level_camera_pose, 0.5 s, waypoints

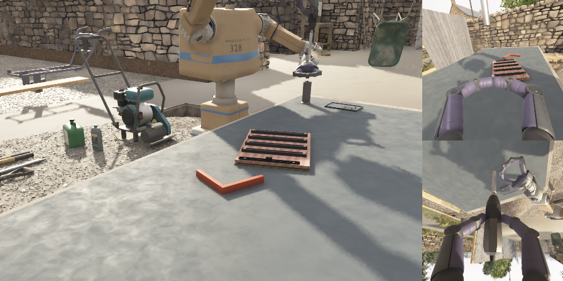R 371 20 1477, 56 79 23, -36 -1 93, 22, tips 0 -19 146, 0 20 145. L 384 252 1522, -22 7 -97, -97 7 23, 0, tips 0 7 129, 0 -6 130. Base. Camera 1196, 0 33 95, 100 0 0
R593505619556579523464499593022t500500500i500500500 L596563630478507403403507523000t500500500i500500500 B500500500

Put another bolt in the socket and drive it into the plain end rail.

R593502623556579525461498592007t500531484i500454469 L594562623479501402402500521001t500497499i500505497
